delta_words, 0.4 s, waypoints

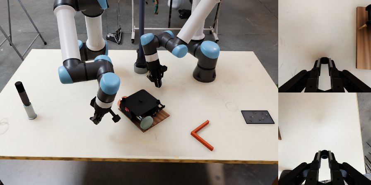R -194 821 765, -30 94 17, -51 -1 -86, 18. L 116 884 1127, 26 93 -28, -72 -1 -69, 19. Camera 937, 0 65 76, 100 0 0

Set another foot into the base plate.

R right 88 up 19 away 23 tipaway 0 close 18 L right 8 down 3 near 7 tipnear 12 tipright 12 close 19
